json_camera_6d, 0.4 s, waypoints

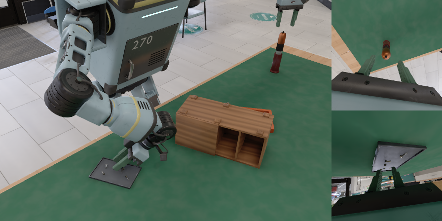R -161 174 1004, -73 61 31, 13 57 -81, 28. L 567 -411 1438, 0 82 58, -99 9 -12, 62. Base. Camera 752, -1 -82 -58
{"right": {"position": [-0.161, 0.174, 1.004], "rotation": [0.667, 0.553, 0.499, 0.132, 0.572, -0.810], "gripper": 0.028}, "left": {"position": [0.567, -0.411, 1.438], "rotation": [0.150, 0.570, -0.808, -0.989, 0.091, -0.120], "gripper": 0.062}, "base": [0.000, 0.000, 0.000]}

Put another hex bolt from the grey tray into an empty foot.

{"right": {"position": [-0.161, 0.185, 1.013], "rotation": [0.668, 0.556, 0.494, 0.123, 0.572, -0.811], "gripper": 0.015}, "left": {"position": [0.567, -0.411, 1.438], "rotation": [0.151, 0.570, -0.808, -0.989, 0.091, -0.120], "gripper": 0.062}, "base": [0.000, 0.000, 0.000]}
